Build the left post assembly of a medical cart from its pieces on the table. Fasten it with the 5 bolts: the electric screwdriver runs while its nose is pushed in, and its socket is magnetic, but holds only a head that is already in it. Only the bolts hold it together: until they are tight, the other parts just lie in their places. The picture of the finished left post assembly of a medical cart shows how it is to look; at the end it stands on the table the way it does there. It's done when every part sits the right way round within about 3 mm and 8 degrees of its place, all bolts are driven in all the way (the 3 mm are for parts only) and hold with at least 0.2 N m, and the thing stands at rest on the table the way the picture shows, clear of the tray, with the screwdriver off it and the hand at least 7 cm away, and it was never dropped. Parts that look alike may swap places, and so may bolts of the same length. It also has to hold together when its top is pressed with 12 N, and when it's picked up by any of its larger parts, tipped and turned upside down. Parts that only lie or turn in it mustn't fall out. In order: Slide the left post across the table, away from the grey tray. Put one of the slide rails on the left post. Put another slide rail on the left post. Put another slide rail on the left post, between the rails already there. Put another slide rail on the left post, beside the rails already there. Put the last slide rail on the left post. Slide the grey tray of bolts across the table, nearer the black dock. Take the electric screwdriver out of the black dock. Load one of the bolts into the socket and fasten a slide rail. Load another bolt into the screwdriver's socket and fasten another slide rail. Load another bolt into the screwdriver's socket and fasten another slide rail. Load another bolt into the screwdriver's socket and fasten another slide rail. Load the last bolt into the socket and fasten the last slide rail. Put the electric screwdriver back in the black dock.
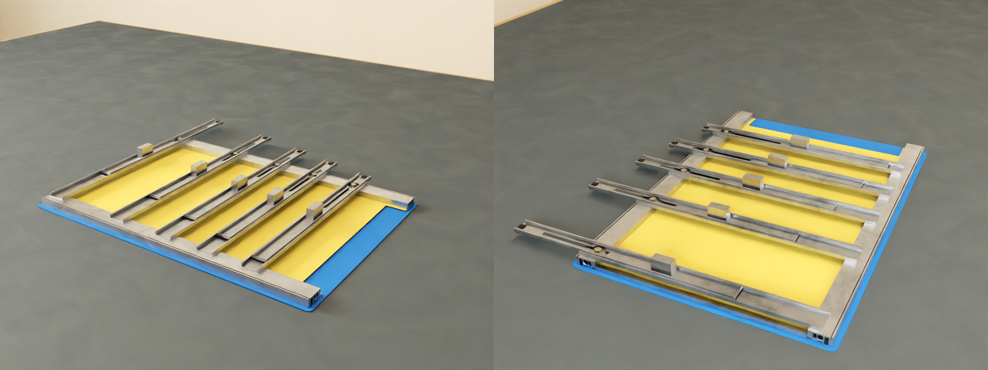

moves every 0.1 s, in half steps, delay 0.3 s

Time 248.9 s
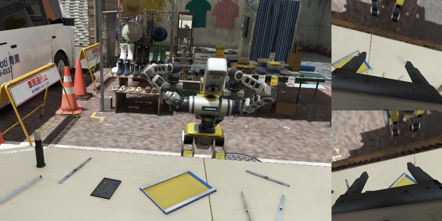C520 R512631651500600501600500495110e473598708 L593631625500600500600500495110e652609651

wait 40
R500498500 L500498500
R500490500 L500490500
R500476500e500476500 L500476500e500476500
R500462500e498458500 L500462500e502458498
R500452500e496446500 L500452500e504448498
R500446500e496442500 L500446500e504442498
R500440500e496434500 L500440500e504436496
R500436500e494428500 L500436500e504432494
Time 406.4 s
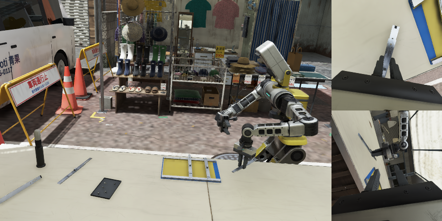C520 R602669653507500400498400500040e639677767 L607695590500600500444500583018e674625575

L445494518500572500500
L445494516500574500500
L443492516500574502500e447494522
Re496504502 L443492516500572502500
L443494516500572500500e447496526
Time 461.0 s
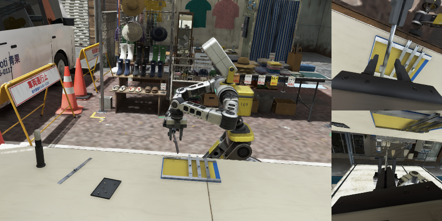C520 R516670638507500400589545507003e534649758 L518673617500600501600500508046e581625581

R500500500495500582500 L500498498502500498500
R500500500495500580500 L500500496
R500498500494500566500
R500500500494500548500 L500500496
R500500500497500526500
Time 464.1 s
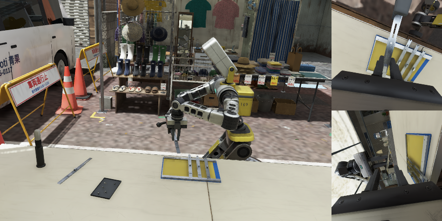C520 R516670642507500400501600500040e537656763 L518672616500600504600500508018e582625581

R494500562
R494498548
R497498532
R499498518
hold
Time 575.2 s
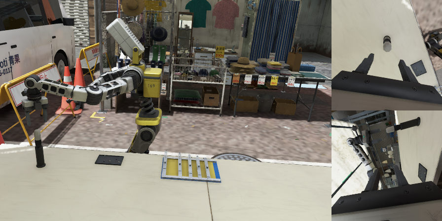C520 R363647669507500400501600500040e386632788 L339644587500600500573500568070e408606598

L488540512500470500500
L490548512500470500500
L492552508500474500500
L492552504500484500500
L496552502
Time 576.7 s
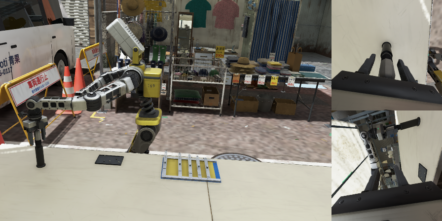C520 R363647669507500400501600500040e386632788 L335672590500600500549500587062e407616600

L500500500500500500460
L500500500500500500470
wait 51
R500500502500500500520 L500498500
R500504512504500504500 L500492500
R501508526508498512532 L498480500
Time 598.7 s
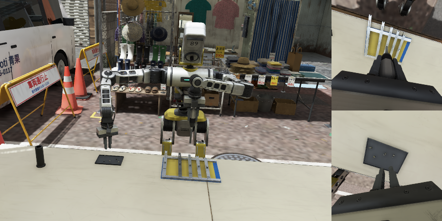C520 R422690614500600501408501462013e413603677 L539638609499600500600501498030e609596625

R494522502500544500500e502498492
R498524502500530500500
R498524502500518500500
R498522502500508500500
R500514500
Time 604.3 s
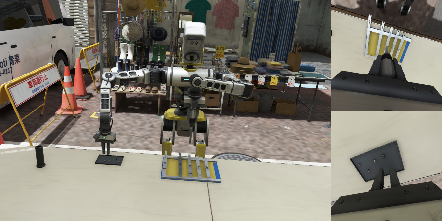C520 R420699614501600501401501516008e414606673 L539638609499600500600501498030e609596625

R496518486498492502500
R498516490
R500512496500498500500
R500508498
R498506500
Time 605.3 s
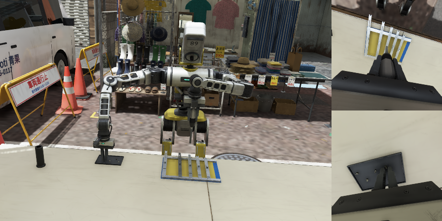C520 R419706609500600501400500507008e417609667 L539638609499600500600501498030e609596625

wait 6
R502502500
R502506500
R502508500
R500506500
R500508500
R500500500
hold
hold
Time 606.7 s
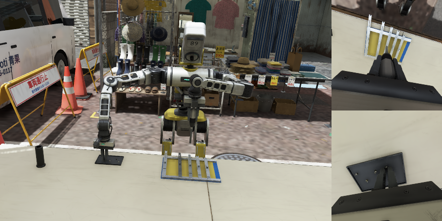C520 R419706609500600500400500507008e418609667 L539638609499600500600501498030e609596625

hold
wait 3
R500500500500500500492
hold
hold
hold
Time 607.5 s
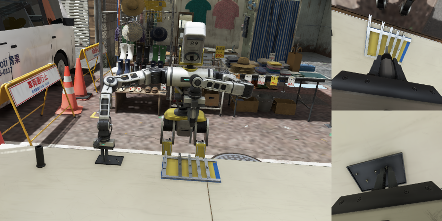C520 R419706609500600501400500507006e418609667 L539638609499600500600501498030e609596625

hold
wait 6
R500496500 L494498500
R502488500 L482496501
R504476498500498498500 L464494503
R510468498498494496500 L446492504
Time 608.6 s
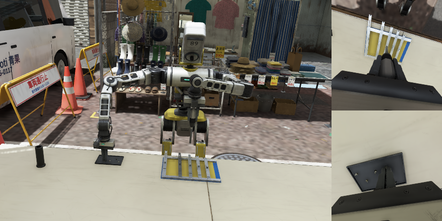C520 R419706609500600501400500507002e417609667 L539638609499600500600501498030e608596625

R524466499498488490500 L430490504
R544470500497480484500 L416488503
R562476498495472476500 L418490501
R578482499493464470500 L432492502
R588486501491460466500 L454492498
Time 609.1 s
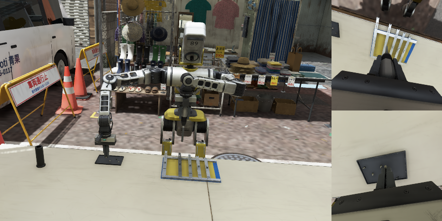C520 R425698608507600499400507498002e415607670 L523636610500600501600500498030e592594624

R592488501489458466500 L476494497
R592486501485458465500 L490496498
R594484501481460463500
R590484503479462463500
R586484505477462465500
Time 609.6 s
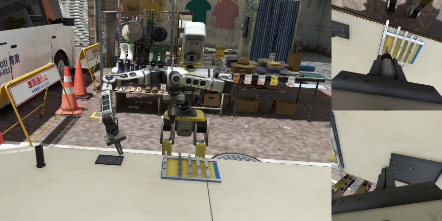C520 R448694608538593498415534460002e415608671 L512635609499600500600501498030e581592625

R586486507473464465500e504514494
R588486505471466465500
R588484503469468465500
R588482503467468465500
R588480501465470465500
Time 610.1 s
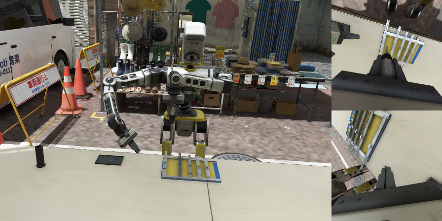C520 R475689609569572497452543424002e416613670 L512635609499600500600501498030e581592625

R586480501463474465500 L500500500
R584484501461478465500 L500504500
R584490501461480467500 L500506500500502500500
R576498499463482469500 L500508502500504500500
R562502498467486473500 L500510502
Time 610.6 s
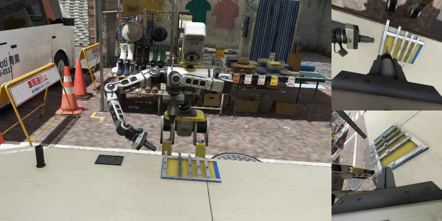C520 R498685610590544497485524404002e420623668 L511636609499600500600501498030e581593625

R544506500475490479500 L500510502502502500500
R528508501482494485500 L500508502502504500500
R516506503490498492500
R506504502 L500500500
hold
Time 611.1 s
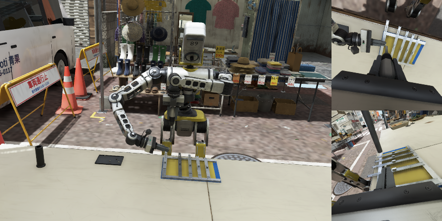C520 R511686610597524498498501400002e428636665 L511638610499600501600501495030e581594625

hold
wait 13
L500500500
L500506500
L500512500
L500518500
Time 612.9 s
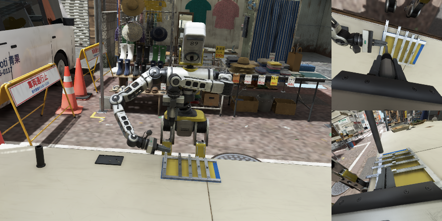C520 R512686610597524498498501400002e428637665 L511639610499600501600501495030e581594625

L502522500
L502524500
L502524500
L500518500
L500510500
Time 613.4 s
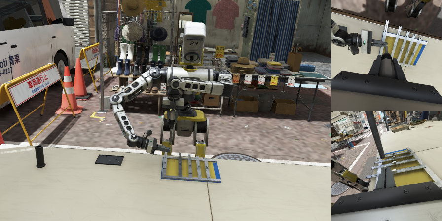C520 R512686610597524498498501400002e428637665 L512643610499600501600501495030e582597625

R500498500 L502504500
hold
L500500502
hold
hold
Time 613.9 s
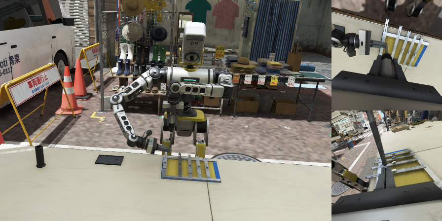C520 R512686610597524498498501400002e428637665 L512647609499600501600501495030e582599625

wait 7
L502500500
L502502498
L500504498
L500504500
L500502502
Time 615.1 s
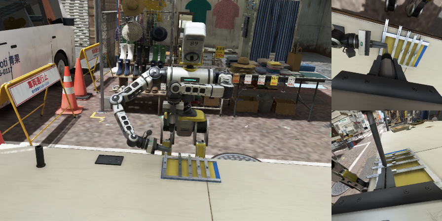C520 R512686610597524498498501400002e428637665 L512648610499600501600501495030e583599625

L500504500
L500504500
L500504500
R500498500500500500500 L500498500
hold
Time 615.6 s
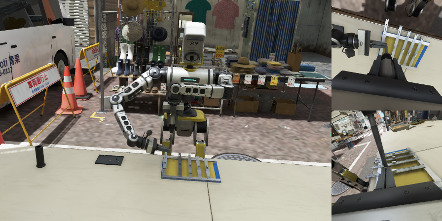C520 R512686610597524498498501400002e428637665 L512649610499600501600501495030e582600625

hold
hold
hold
hold
hold
hold
hold
R500500500
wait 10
L500500500500498500500
L502500500500484498500
L502500502500470498500
L502500502498462500500
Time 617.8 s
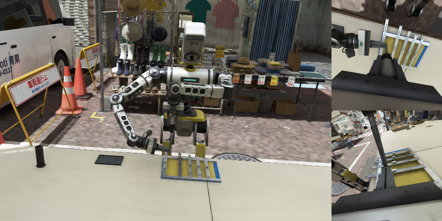C520 R512686610597524498498501400002e428636665 L512649609499600501600501495030e582600625

L500500502498460500500
L500500500500462500500
L498500498500462500500
L498500498500462500500
L498502498500462500500
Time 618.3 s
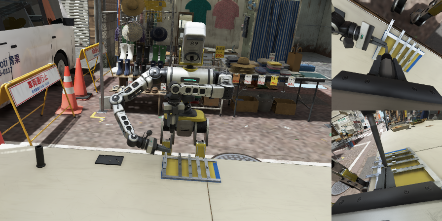C520 R512686610597525498498501400002e428636665 L512649610500600501596500528030e583599625

L500502498500460500500
L502502500500460500500
L502502502500462500500
R500498500 L502500504500462500500
L500500504500462500500
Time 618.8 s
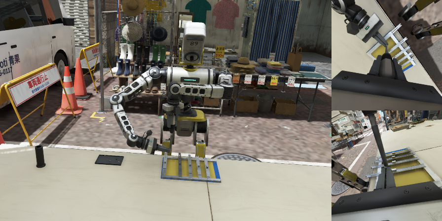C520 R511687610597525498498501400002e428636665 L512649609500600501579500561030e582599625

L498500502500462500500
L496500500500460500500
L496500500500460500500
L498500500500462502500
L500500500500462502500
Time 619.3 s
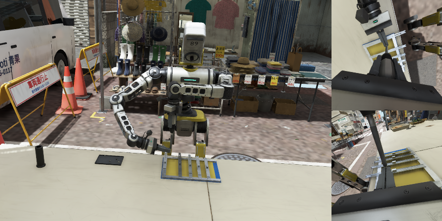C520 R511687610597525498498501400001e428636665 L512649610500600501551499586030e582599625

L502500498500462500500
L502500500500464500500
L500500500500476500500
L500500500
hold
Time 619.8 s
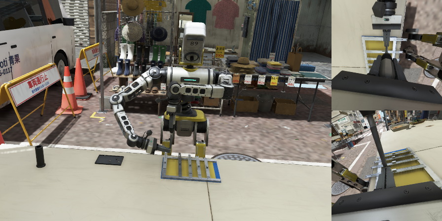C520 R511687610597525498498501400002e428636665 L512649610499600501515500599030e583599625

hold
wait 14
L500500500498502498500
L502500500498516498500
L502500500500530500500
L502500500500538500500
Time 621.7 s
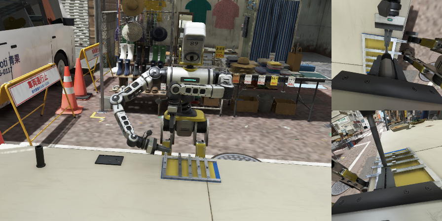C520 R511687610597525498498501400002e428637665 L512649610499600501514499599030e583599625

L498500502500540500500
L498500504500540500500
L498500502500538500500
R500498500 L500500500500538500500
L500500498500538500500
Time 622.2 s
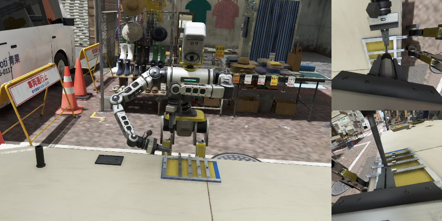C520 R512687610597525498498501400002e428637665 L512649610499600500543500590030e583599625

L502500498500538500500
L502500498500538500500
L502500500500540500500
L500500502500540500500
L500500502500538500500
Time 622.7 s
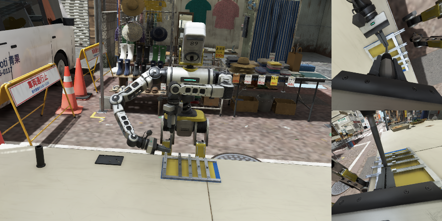C520 R511687610597525498498501400002e428636665 L512649610499600501573500569030e583599625

L500500502500538498500
L500500500500538498500
L498498500500538500500
L500500500500538500500
L500500500500540500500
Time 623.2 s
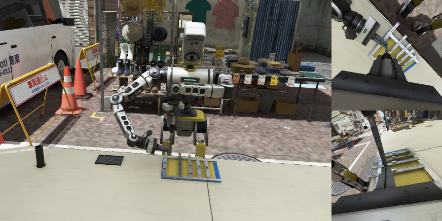C520 R512686610597525498498501400002e428636665 L512649610500600501593500537030e582599625

L502500500500540500500
L500500500500536500500
L500500500500522500500
hold
hold
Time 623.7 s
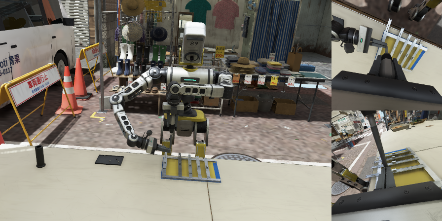C520 R511686610597525498498501400002e428636665 L512649610500600501600500501030e582599625

hold
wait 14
L500500500500498500500
L500500500500484500500
L502500500500468500500
L500500502500462500500
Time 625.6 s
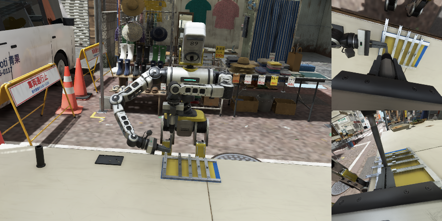C520 R511686610597525498498501400002e428636665 L512649610500600501600500496030e582599625

L500500502500462500500
L498500502500462500500
L498500500500460500500
L498500498500460500500
L500500498500462500500
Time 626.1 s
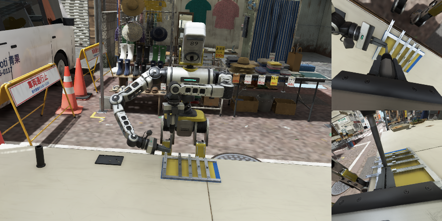C520 R511686610597525498498501400002e428636665 L512649610500600501595500532030e583599625

L502502498500462500500
L502502500500462500500
L502502500500460500500
L502502502500460500500e502510500
Re500500500 L502500502500462500500
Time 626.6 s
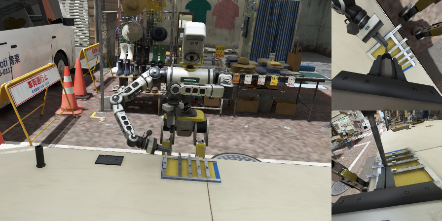C520 R511687610597525498498501400001e428636665 L512649610499600501579500562030e583599625

L498500502500462500500e498504500
L498500500498462500500
L498504500500462500500
L500500498500462500500
L502502500500460500500
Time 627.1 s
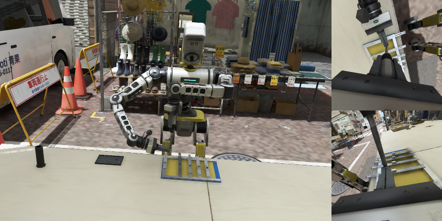C520 R512687610597525498498501400001e428637665 L512649610499600501551500586030e583600625

L502502500500460500500
L502502500500464500500
L500502502500478500500
hold
hold
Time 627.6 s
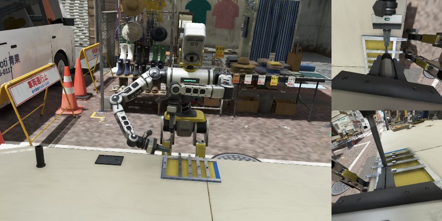C520 R511687610597525498498501400001e428637665 L512649610499600501517500599030e583600625

hold
hold
hold
hold
hold
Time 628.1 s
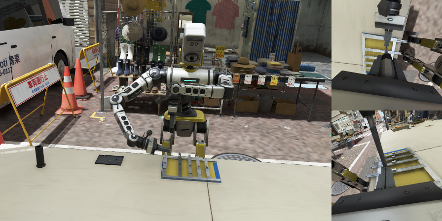C520 R511687610597525498498501400002e428637665 L512649610499600501513500599030e583600625

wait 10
L500500500
L500498500
L500494500
L498494500
L498494500
hold
L500496500
hold
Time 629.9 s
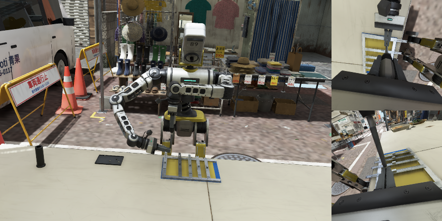C520 R512686610597524498498501400002e428637665 L512648610499600501514500599030e583600625

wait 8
L500500502
L500502500
L500502500
L498502500
L498502500
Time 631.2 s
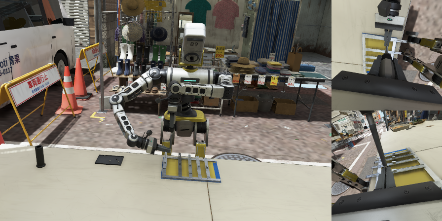C520 R511686610597524498498501400002e428637665 L512648610499600501514500599030e583600625

L500502500
L500504500
hold
R500498500 L500498500
hold
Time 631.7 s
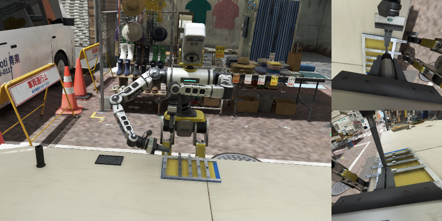C520 R511687610597525498498501400002e428637665 L512649610499600501514500599030e583600625

hold
hold
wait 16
L502498500500506498500
L502500500500522498500
L504500500500534498500
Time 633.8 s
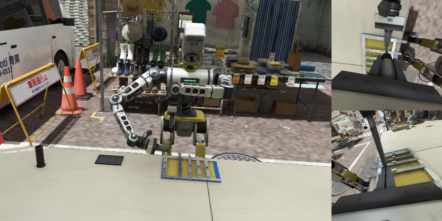C520 R511686610597524498498501400002e428637665 L511649610499600501514500599030e583600625

L502502502500538498500
L502502502500538498500
L500502500500538498500
L500500498500540498500
L500500498500540498500
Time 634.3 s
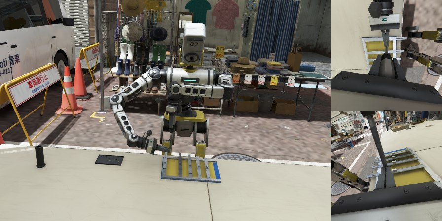C520 R512687610597525498498501400002e428637665 L512649610499600501538500592030e583600625

L502500498500538498500
L502500498498538498500
L504500500498538498500
L504502500498538498500
L504502502500540498500
